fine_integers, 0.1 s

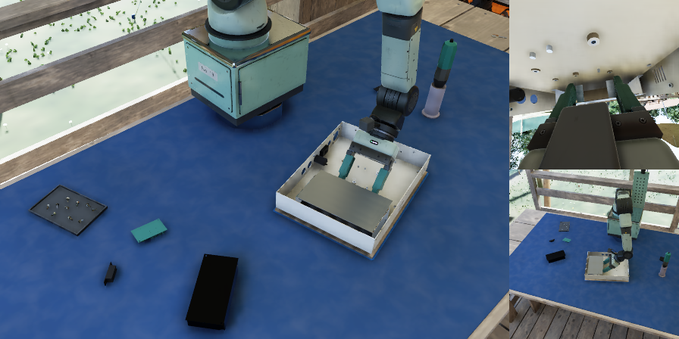R 430 -54 35, 17 -69 -70, 97 24 0, 71. Camera 876 -760 830, -55 49 -68, 67 74 0
42999,-5395,3542,15111,19194,-6322,7111

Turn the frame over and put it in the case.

42928,-5471,3543,15107,19196,-6322,8511
